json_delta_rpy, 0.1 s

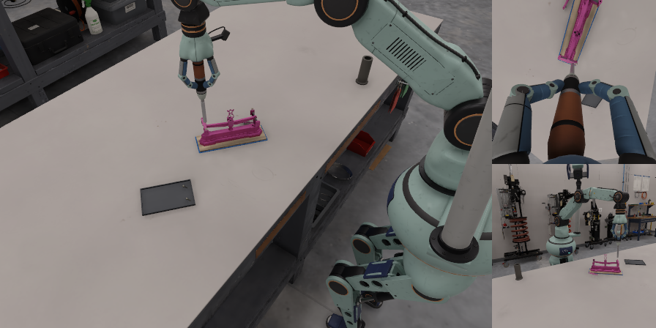R 611 164 248, 0 0 -100, -67 74 0, 22, tips 0 -25 144, 15 7 142, -15 7 142. Base. Camera -11 782 836, 41 -55 -73, -80 -60 -1

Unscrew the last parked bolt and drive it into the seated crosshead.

{"arm": {"position": {"x": 5.4, "y": -4.7, "z": -0.4}, "rotation": {"roll": 0.0, "pitch": 0.0, "yaw": -5.3}, "grip": 0.05}}
